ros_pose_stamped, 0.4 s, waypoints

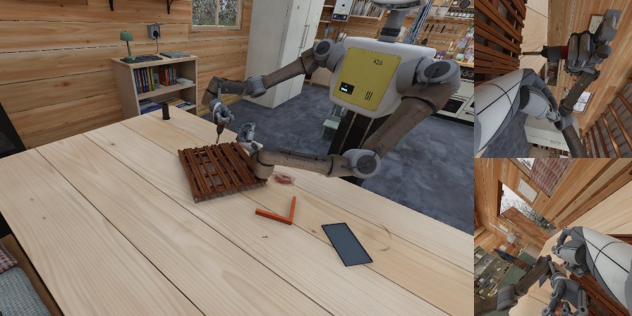R 627 -168 234, -48 87 -8, 87 48 -4, 0, tips 25 84 119, 26 83 97, 6 36 63, -12 33 60. L 543 -203 186, -60 -59 54, -40 80 44, 0, tips 19 -46 122, 20 -56 123, 7 -47 75, -11 -45 66. Base. Camera 1104 475 605, -50 -65 -57, -83 55 9
right_pose: {position: {x: 0.6270, y: -0.1685, z: 0.2342}, orientation: {x: -0.386, y: -0.626, z: -0.331, w: 0.591}}
right_gripper: {position: 0.0000}
right_thumb: {thumb_x: 0.0254, thumb_y: 0.0840, thumb_z: 0.1190}
right_index: {index_x: 0.0255, index_y: 0.0827, index_z: 0.0972}
right_middle: {middle_x: 0.0057, middle_y: 0.0363, middle_z: 0.0626}
right_ring: {ring_x: -0.0121, ring_y: 0.0327, ring_z: 0.0596}
left_pose: {position: {x: 0.5433, y: -0.2031, z: 0.1858}, orientation: {x: 0.296, y: -0.378, z: 0.099, w: 0.871}}
left_gripper: {position: 0.0000}
left_thumb: {thumb_x: 0.0189, thumb_y: -0.0456, thumb_z: 0.1219}
left_index: {index_x: 0.0199, index_y: -0.0562, index_z: 0.1231}
left_middle: {middle_x: 0.0073, middle_y: -0.0467, middle_z: 0.0747}
left_ring: {ring_x: -0.0106, ring_y: -0.0446, ring_z: 0.0657}
base: {forward: 0.0000, left: 0.0000, turn_left: 0.000}

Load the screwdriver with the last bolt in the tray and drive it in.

right_pose: {position: {x: 0.6273, y: -0.1693, z: 0.2324}, orientation: {x: -0.389, y: -0.631, z: -0.327, w: 0.586}}
right_gripper: {position: 0.0005}
right_thumb: {thumb_x: 0.0282, thumb_y: 0.0961, thumb_z: 0.1089}
right_index: {index_x: 0.0252, index_y: 0.0769, index_z: 0.0957}
right_middle: {middle_x: 0.0058, middle_y: 0.0389, middle_z: 0.0602}
right_ring: {ring_x: -0.0123, ring_y: 0.0353, ring_z: 0.0560}
left_pose: {position: {x: 0.5431, y: -0.2062, z: 0.1861}, orientation: {x: 0.297, y: -0.378, z: 0.100, w: 0.871}}
left_gripper: {position: 0.0003}
left_thumb: {thumb_x: 0.0187, thumb_y: -0.0468, thumb_z: 0.1217}
left_index: {index_x: 0.0201, index_y: -0.0547, index_z: 0.1223}
left_middle: {middle_x: 0.0072, middle_y: -0.0468, middle_z: 0.0749}
left_ring: {ring_x: -0.0106, ring_y: -0.0446, ring_z: 0.0656}
